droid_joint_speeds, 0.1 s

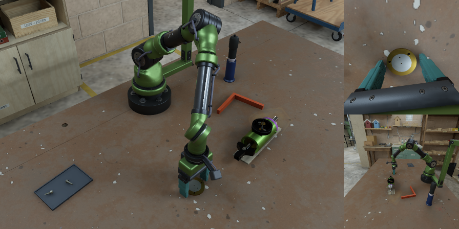R joints -12 48 -44 98 25 60 110, 419 -152 15, 0 0 -100, 6 -100 0, 78. Camera 884 -635 871, -58 49 -65, 65 76 0

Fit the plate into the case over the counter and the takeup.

[0.00, 0.00, 0.00, 0.00, 0.00, 0.00, 0.00, 0.21]
